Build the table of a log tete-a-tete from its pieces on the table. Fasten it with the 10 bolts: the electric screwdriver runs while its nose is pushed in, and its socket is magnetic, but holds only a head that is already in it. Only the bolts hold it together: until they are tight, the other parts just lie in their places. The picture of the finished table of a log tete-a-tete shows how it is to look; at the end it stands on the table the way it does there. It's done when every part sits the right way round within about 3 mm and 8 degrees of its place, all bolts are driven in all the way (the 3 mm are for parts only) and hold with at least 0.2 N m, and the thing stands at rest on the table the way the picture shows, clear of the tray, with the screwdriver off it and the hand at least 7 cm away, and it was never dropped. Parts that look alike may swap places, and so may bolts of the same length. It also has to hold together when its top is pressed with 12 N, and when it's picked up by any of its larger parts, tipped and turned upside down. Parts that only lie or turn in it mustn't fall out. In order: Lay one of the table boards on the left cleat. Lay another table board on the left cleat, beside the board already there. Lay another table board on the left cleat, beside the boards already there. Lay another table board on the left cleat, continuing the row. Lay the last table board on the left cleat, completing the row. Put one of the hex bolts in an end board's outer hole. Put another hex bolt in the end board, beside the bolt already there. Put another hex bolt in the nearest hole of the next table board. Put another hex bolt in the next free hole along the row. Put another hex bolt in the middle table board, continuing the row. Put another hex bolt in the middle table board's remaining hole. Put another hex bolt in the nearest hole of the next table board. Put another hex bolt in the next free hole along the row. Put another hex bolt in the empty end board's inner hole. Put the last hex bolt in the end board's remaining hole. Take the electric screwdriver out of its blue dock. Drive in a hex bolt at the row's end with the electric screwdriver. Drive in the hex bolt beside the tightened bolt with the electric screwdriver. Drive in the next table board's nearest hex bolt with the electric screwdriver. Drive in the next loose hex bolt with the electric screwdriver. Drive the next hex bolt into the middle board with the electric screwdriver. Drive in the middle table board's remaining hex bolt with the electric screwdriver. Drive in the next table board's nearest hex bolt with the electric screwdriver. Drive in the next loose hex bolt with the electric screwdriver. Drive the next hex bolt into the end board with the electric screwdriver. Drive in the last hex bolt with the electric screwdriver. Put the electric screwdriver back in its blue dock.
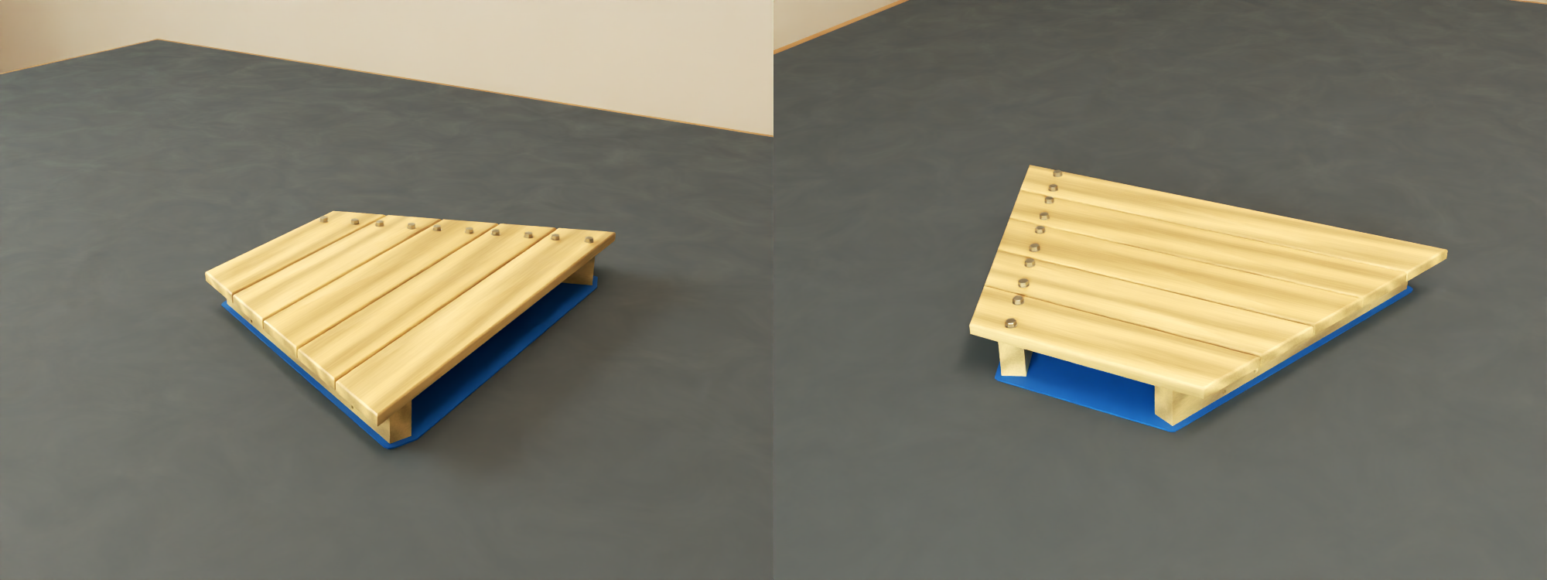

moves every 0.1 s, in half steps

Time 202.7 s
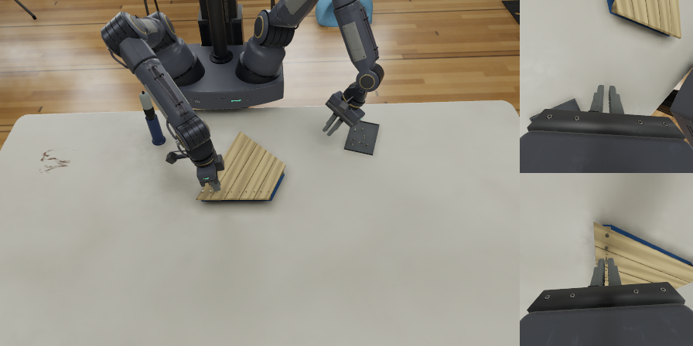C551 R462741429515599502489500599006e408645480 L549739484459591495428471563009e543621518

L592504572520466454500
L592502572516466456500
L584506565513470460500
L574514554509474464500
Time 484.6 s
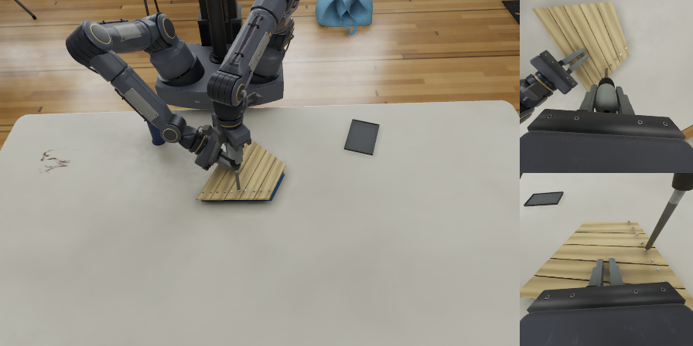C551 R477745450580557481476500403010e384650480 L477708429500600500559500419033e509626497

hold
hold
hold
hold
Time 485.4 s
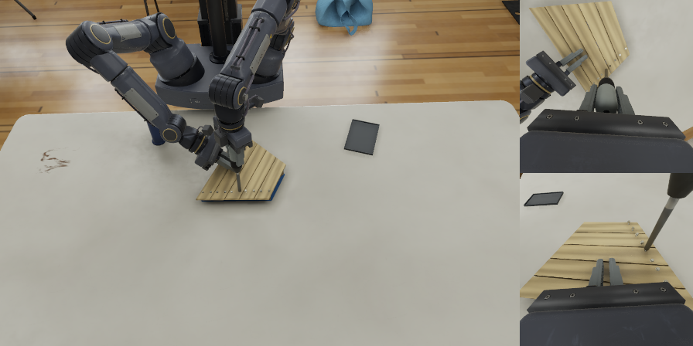C551 R477745450580557481476500403010e384650480 L478710429500600500559500419033e509626497

L501512502
L501514502
hold
hold
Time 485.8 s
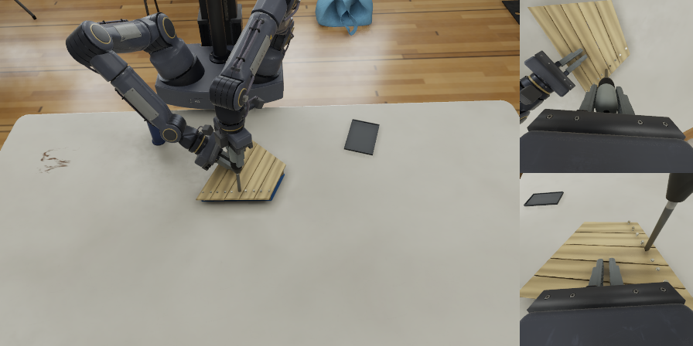C551 R476745451580557481476500403010e384650480 L478711429500600500559500419033e509627496

hold
L502510504
hold
L502512504
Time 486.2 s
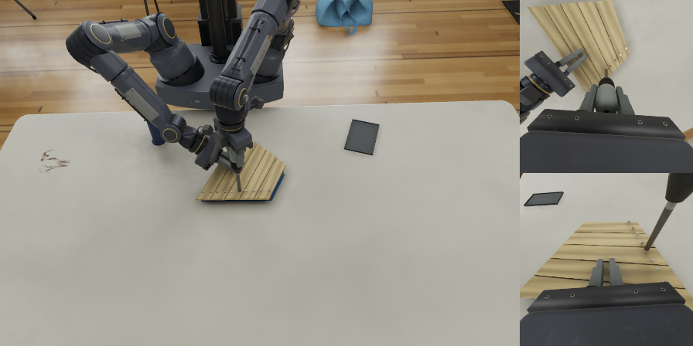C551 R476745451580557481476500403010e384650480 L478711429499600500559500419033e509627496

hold
L501510502
hold
hold
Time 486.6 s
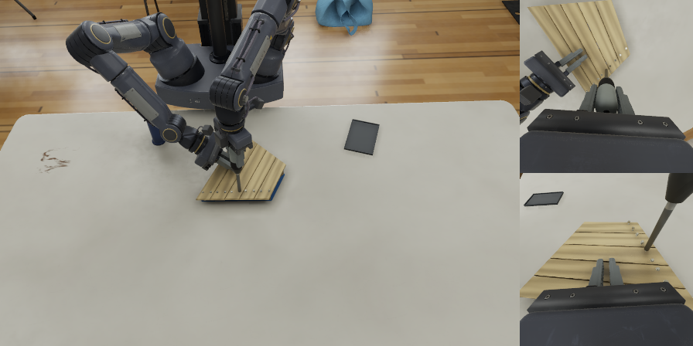C551 R476745451580557481476500403010e384650480 L478711429500600500559501419033e509627496

L502512504
hold
hold
L501510502
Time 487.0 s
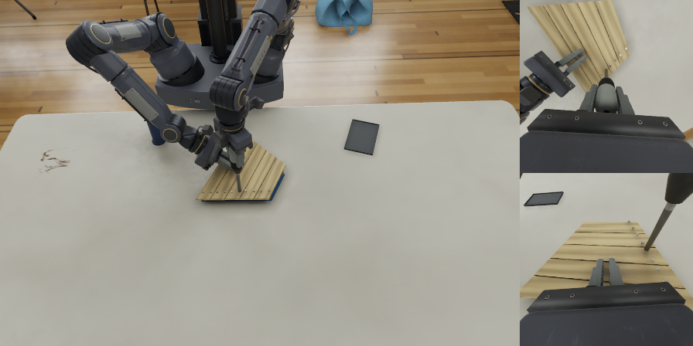C551 R476745451580557481476500403010e384650480 L478711429500600500559500419033e509627496

hold
hold
L502510504
hold
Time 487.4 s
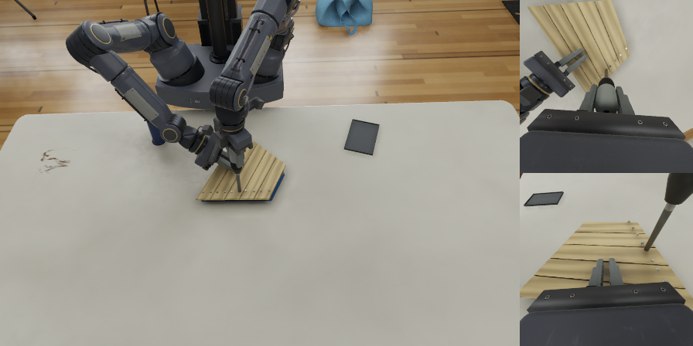C551 R476745451580557481476500403010e384650480 L478711429500600500559500419033e509627496

L501512502
hold
hold
L502510504
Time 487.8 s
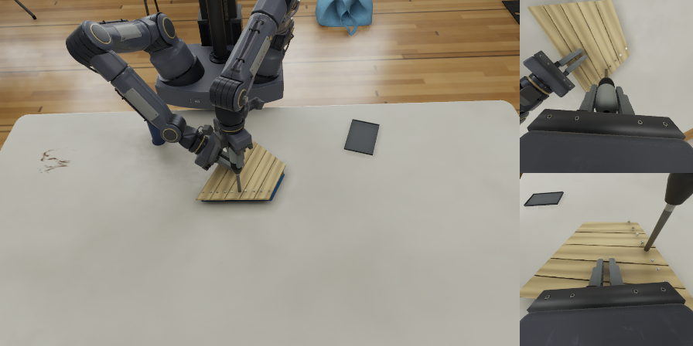C551 R476745451580557481476500403010e384650480 L478711429500600500559500419033e509627496

hold
hold
L501510502
L501512502
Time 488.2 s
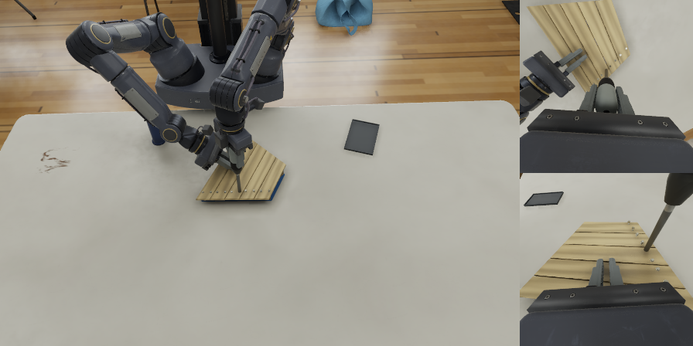C551 R476745451580557481476500403010e384650480 L478711429500600500559500419033e509627496

hold
hold
L502510504
hold
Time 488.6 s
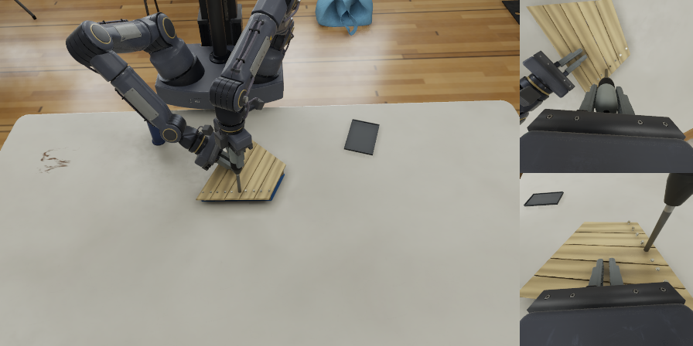C551 R476745451580557481476500403010e384650480 L478711429500600500559500419033e509627496

hold
L501510502
L501512502
hold
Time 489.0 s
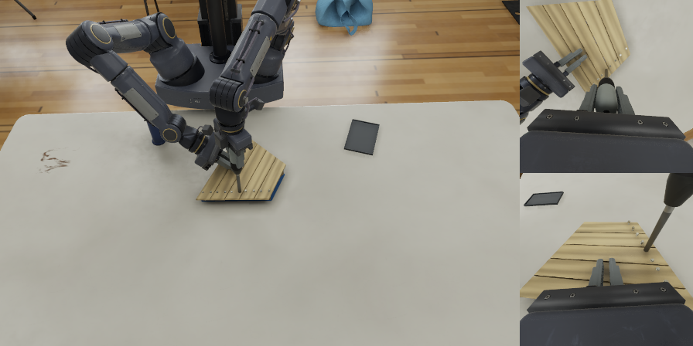C551 R476745451580557481476500403010e384650480 L478712429500600500559500419033e509627496

hold
hold
hold
hold
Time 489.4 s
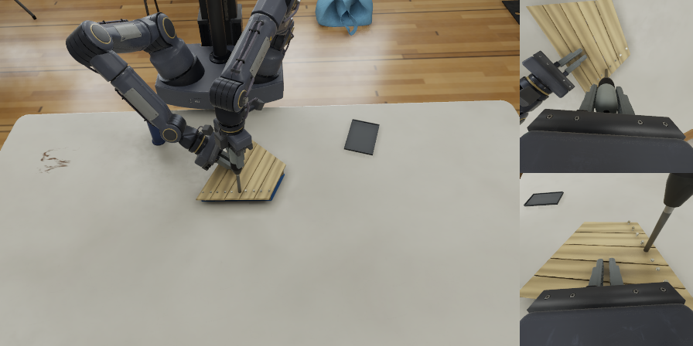C551 R476745451580557481476500403010e384650480 L478712429500600500559500419033e509627496

hold
hold
hold
hold
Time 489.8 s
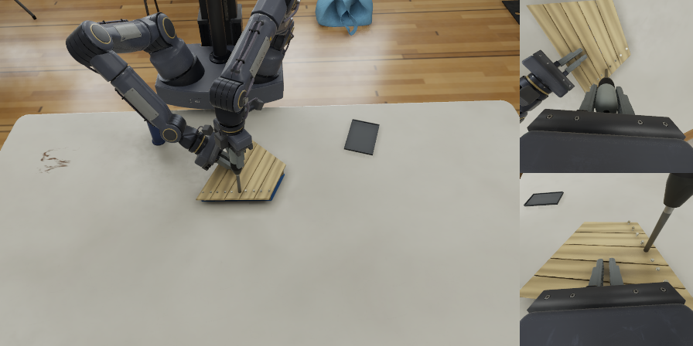C551 R476745451580557481476500403010e384650480 L478712429500600500559500419033e509627496

L502512504
hold
hold
hold
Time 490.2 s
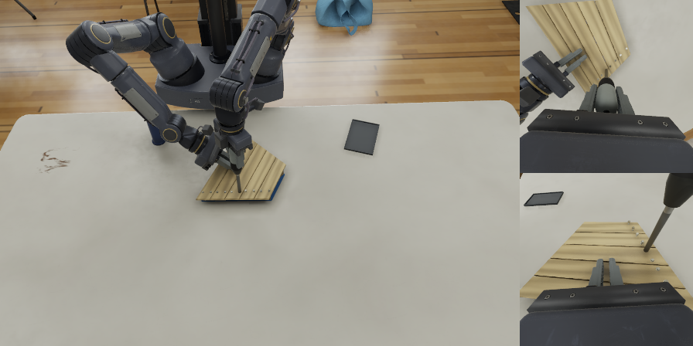C551 R476745451580557481476500403010e384650480 L478712429500600500559500419033e509627496

hold
hold
hold
L501508502
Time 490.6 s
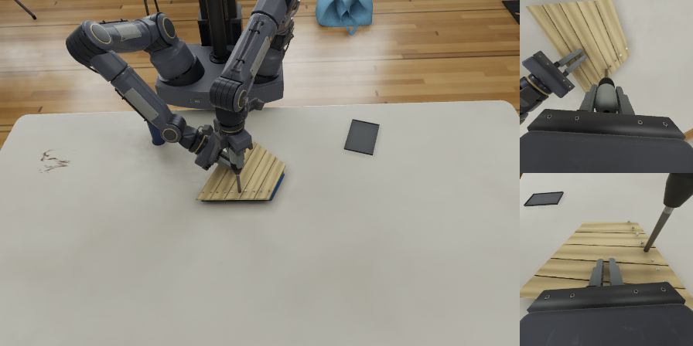C551 R476745451580557481476500403010e384650480 L478712429500600500559500419033e509627496

L501502502
L502494504
L502484504
L506480504
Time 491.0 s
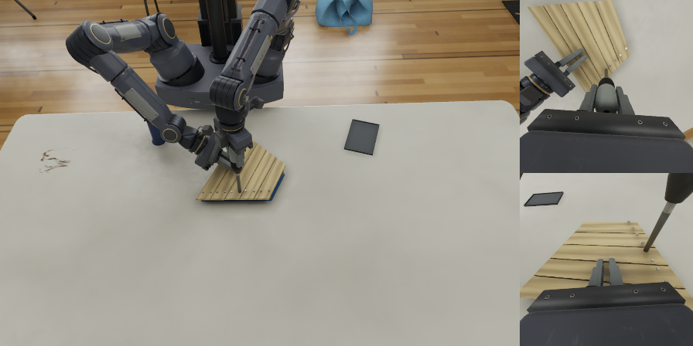C551 R477745450580557481476500403010e384650480 L478710429499600500559500419033e509627497

L515474504
L521480503
L524492504
L519498502
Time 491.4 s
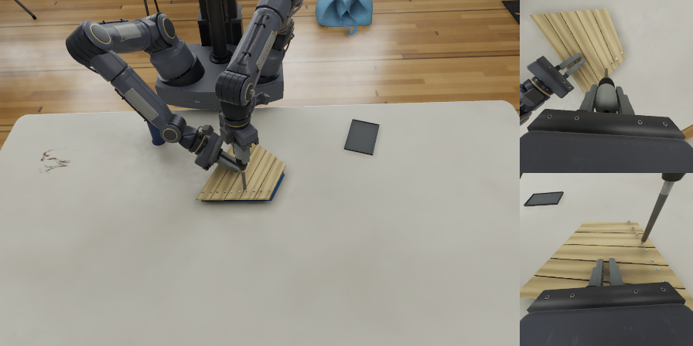C551 R477745450580557481476500403010e384650480 L482707429500600500559500419033e511625498

hold
hold
L499498503
hold
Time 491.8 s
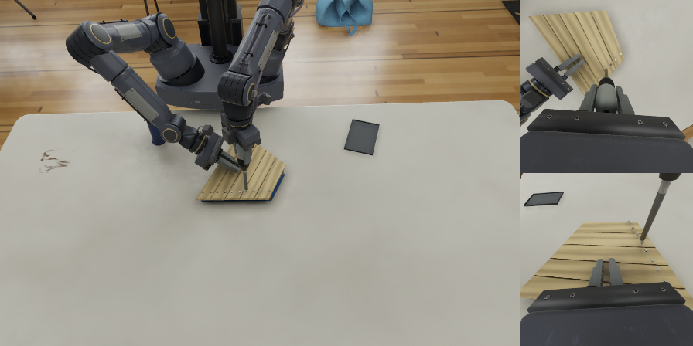C551 R477745450580557481476500403010e384650480 L483708429500600500559500419033e512625498

hold
hold
hold
hold
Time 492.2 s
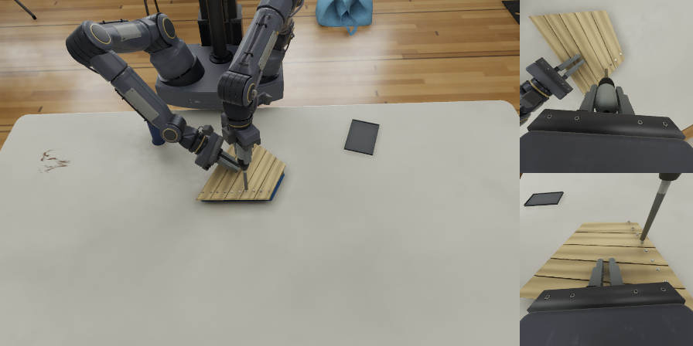C551 R477745450580557481476500403010e384650480 L483708429500600500559500419033e512625498

hold
hold
hold
hold
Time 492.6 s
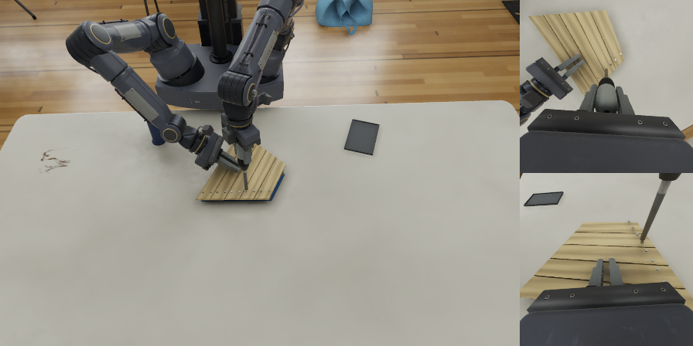C551 R477745450580557481476500403010e384650480 L483708429500600500559500419033e512625498

hold
hold
hold
hold
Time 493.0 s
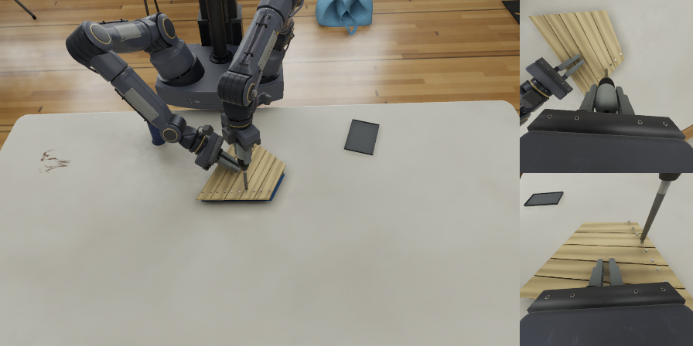C551 R477745450580557481476500403010e384650480 L483708429500600500559500419033e512625498

hold
hold
hold
hold
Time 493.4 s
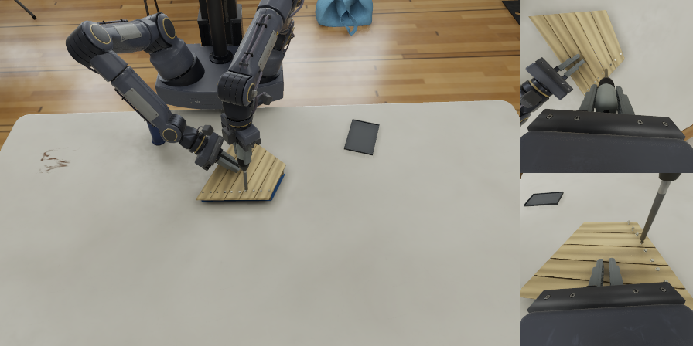C551 R477745450580557481476500403010e384650480 L483708429500600500559500419033e512625498

hold
L499506503
L497514504
L499516503
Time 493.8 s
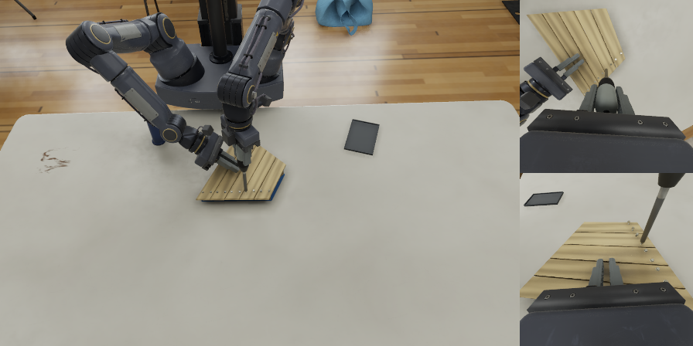C551 R476745451580557481476500403010e384650480 L482709429500600500559500419033e512625498

L502516504
L501512502
hold
L499508503
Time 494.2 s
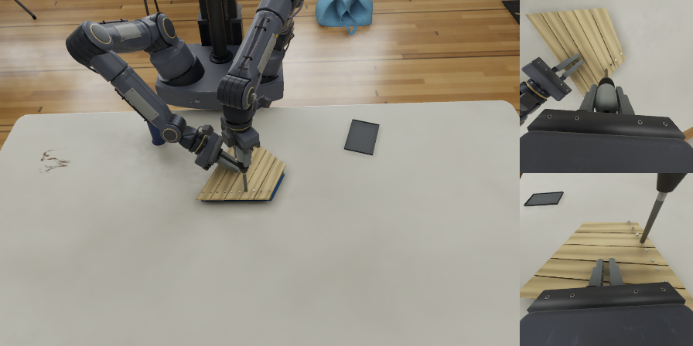C551 R477745451580557481476500403010e384650480 L482710429500600500559500419033e512626497

L502510504
L502510504
L502510504
hold
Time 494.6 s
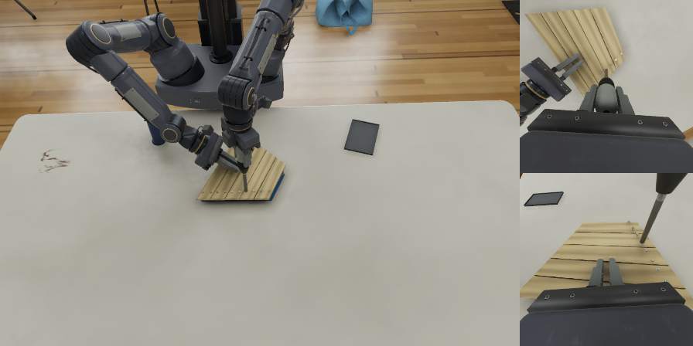C551 R477745451580557481476500403010e384650480 L483711429500600500559500419033e512626497

hold
L499512503
hold
hold
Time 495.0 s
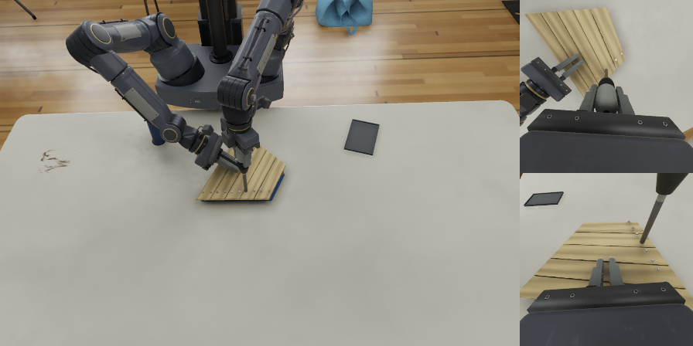C551 R477745451580557481476500403010e384650480 L482711429500600500559500419033e511626497

hold
hold
hold
L502512504
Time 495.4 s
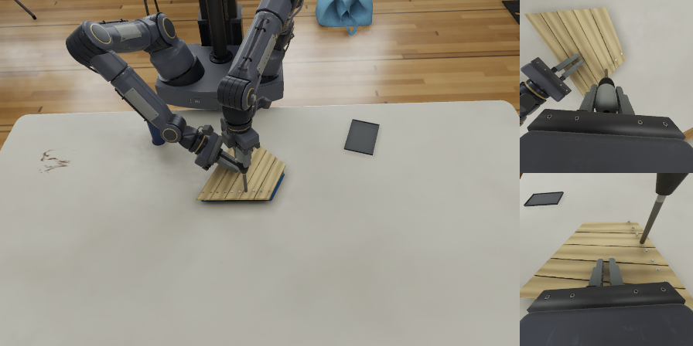C551 R477745451580557481476500403010e384650480 L482711429500600500559500419033e511626497

hold
hold
hold
hold
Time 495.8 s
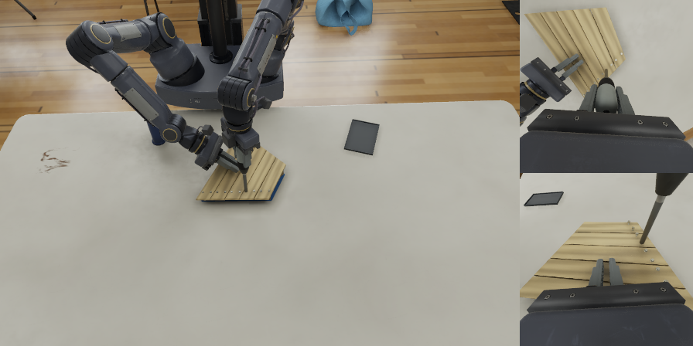C551 R477745451580557481476500403010e384650480 L482711429500600500559500419033e512626497

hold
hold
hold
L502512504
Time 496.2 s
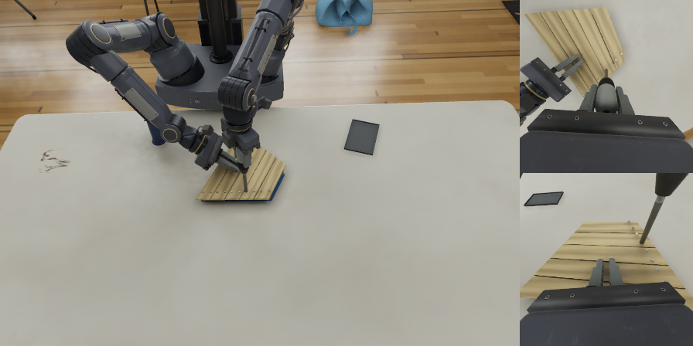C551 R476745451580557481476500403010e384650480 L483711429500600500559500419033e512626497

hold
hold
hold
hold
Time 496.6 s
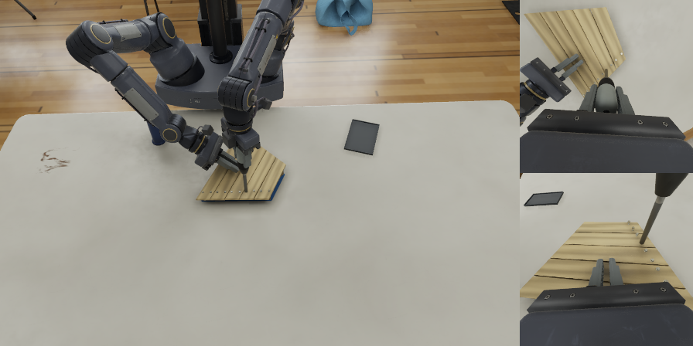C551 R476745451580557481476500403010e384650480 L483711429500600500559500419033e512626497

hold
L500512504
hold
hold
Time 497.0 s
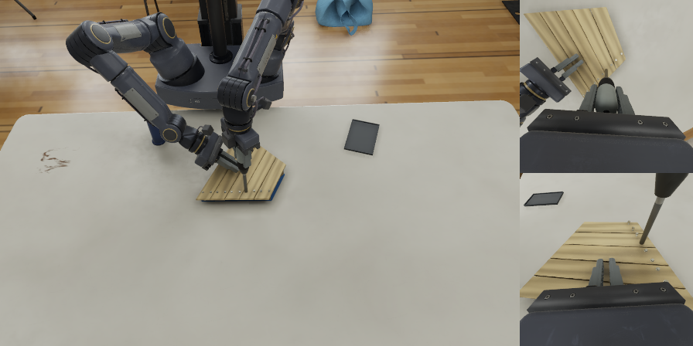C551 R477745451580557481476500403010e384650480 L482711429500600500559500419033e512626497

hold
hold
hold
L501512502
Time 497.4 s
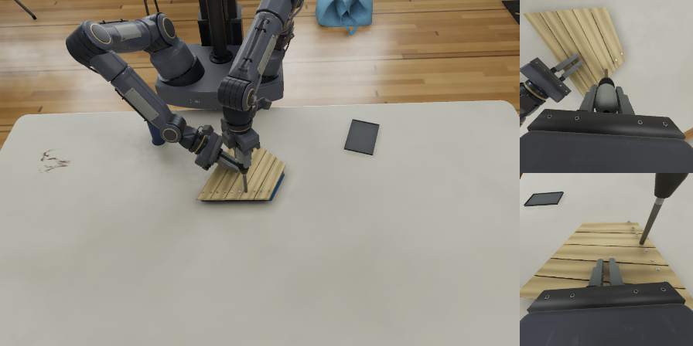C551 R477745451580557481476500403010e384650480 L482712429500600500559500419033e512626497

hold
hold
hold
hold
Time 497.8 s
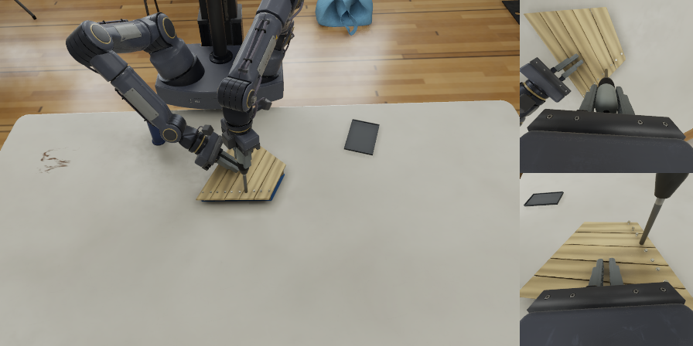C551 R477745451580557481476500403010e384650480 L482712429500600500559500419033e512627497

hold
L500512504
hold
hold
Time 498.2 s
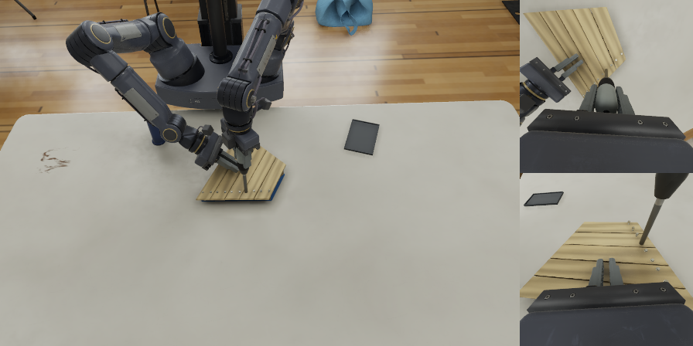C551 R477745451580557481476500403010e384650480 L482712429500600500560500420033e511626497

hold
hold
L502512504
hold
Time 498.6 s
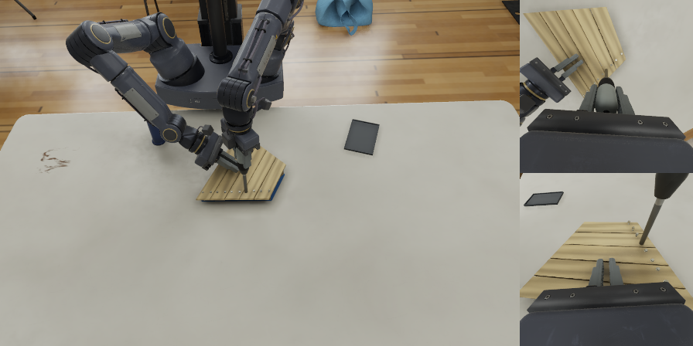C551 R477745451580557481476500403010e384650480 L482712429500600500559500419033e512626497

hold
hold
hold
hold
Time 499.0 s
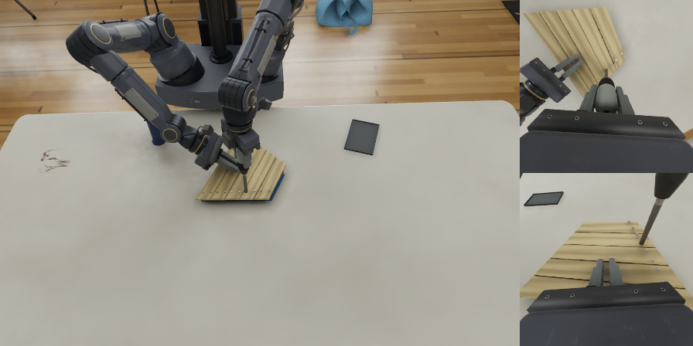C551 R476745451580557481476500403010e384650480 L482712429500600500559500419033e512626497

L502508504
L502502504
L502492504
L502484504
